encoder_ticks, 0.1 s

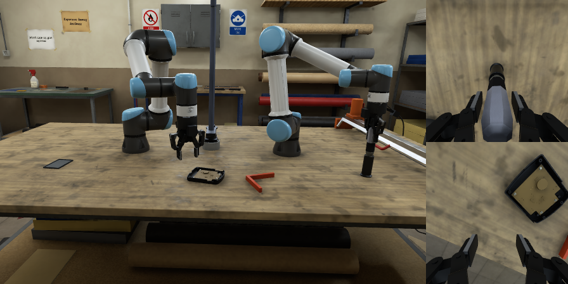R joints 23 18 99 117 90 -6, 543 -66 908, -1 1 -100, -50 87 1, 60. L joints -62 -9 123 115 90 28, 362 710 943, 0 2 -100, 100 0 0, 47. Camera 1589 66 1260, -96 -3 -28, -4 100 1
2313,2258,3169,3377,3073,1975,60,1339,1949,3449,3361,3074,2364,47

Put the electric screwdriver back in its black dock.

2313,2258,3169,3376,3073,1975,60,1338,1949,3448,3359,3074,2363,46
